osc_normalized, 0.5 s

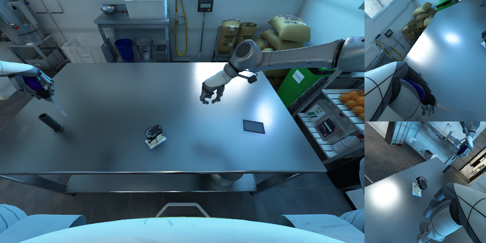R 581 -127 202, 0 0 -100, -18 98 0, 4, tips 17 36 122, 19 65 124, 7 47 80, -11 43 72. L 551 558 280, -3 6 -100, -82 57 6, 20, tips 16 -32 133, 25 -69 135, 7 -68 134, -11 -46 60. Base. Head 0 52. Camera 131 2 642, 61 0 -79, 0 -100 0

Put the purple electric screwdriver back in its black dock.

[0.000, 0.000, 0.000, 0.000, 0.000, 0.000, 0.93, 0.000, 0.000, 0.000, 0.000, 0.000, 0.000, 0.000, 0.000, 0.000, 0.000, 0.000, 0.000, 0.076, 0.663, -0.029, 0.011, 0.004, 0.267, 0.90, 0.000, 0.000, 0.006, 0.000, 0.000, 0.000, 0.000, 0.000, 0.000, 0.000, 0.000, 0.000, 0.000, 0.000, 0.000, 0.000, 0.000]
